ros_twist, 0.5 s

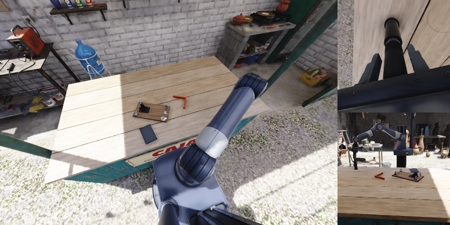R 415 -578 915, 9 -12 -99, 82 58 0, 52. Base. Camera 9 129 1604, 54 -17 -82, -31 -95 0

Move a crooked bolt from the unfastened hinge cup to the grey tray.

twist: {linear: {x: 0.002, y: 0.001, z: 0.063}, angular: {x: 0.00, y: 0.00, z: 0.00}}
gripper: {position: 0.052}
cmd_vel: {linear: {x: 0.000, y: 0.000}, angular: {z: 0.000}}
